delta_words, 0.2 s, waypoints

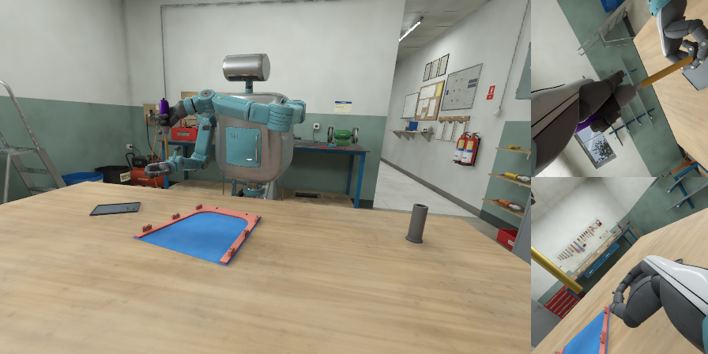R -397 228 895, 53 8 -84, -85 3 -53, 0, tips 18 40 106, 19 52 108, 7 45 62. L -406 38 874, -59 37 -72, 76 -4 -65, 0, tips 65 -96 79, 21 -30 76, 5 -27 63. Base. Camera 353, 1 24 97, 100 -4 0

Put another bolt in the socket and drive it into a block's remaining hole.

R right 18 up 11 away 9 tipnear 7 ccw 2 tipright 4t501505498i501495497m500500501 L up 1 tipaway 0 open 1t500501501i501500491m500494495
